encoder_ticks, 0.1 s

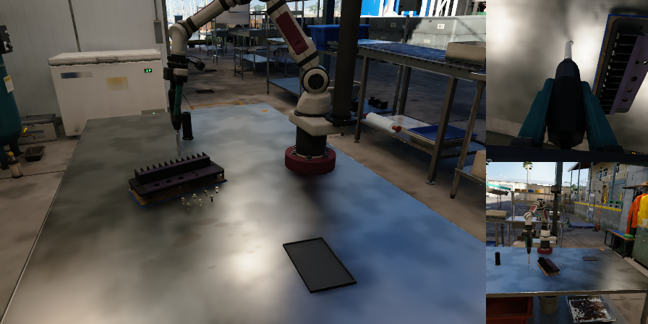R joints 23 26 94 -8 60 -59, 427 -148 195, 18 5 -98, -27 96 0, 33. Camera 518 965 480, -25 -88 -40, -96 29 -2
2305,2339,3122,1958,2733,1378,33

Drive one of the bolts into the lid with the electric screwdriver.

2298,2340,3130,1963,2721,1387,0
